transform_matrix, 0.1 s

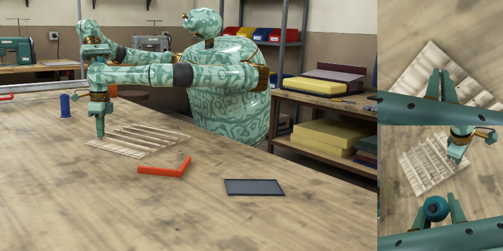R 576 -183 226, 0 60 -80, 100 -1 0, 29. L 673 8 36, 0 -1 -100, -66 -75 1, 6. Base. Camera 1205 1282 439, -57 -78 -26, -81 58 2
right matrix: 0.008 1.000 0.000 0.576 0.797 -0.007 0.604 -0.183 0.604 -0.005 -0.797 0.226; gripper: 0.029
left matrix: 0.752 -0.660 0.000 0.673 -0.660 -0.752 -0.008 0.008 0.005 0.006 -1.000 0.036; gripper: 0.006
base: 0.000 0.000 0.000

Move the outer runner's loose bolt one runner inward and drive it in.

right matrix: 0.008 1.000 0.001 0.576 0.797 -0.007 0.604 -0.183 0.604 -0.004 -0.797 0.227; gripper: 0.001
left matrix: 0.932 -0.363 -0.003 0.673 -0.363 -0.932 0.000 0.008 -0.003 0.001 -1.000 0.036; gripper: 0.004
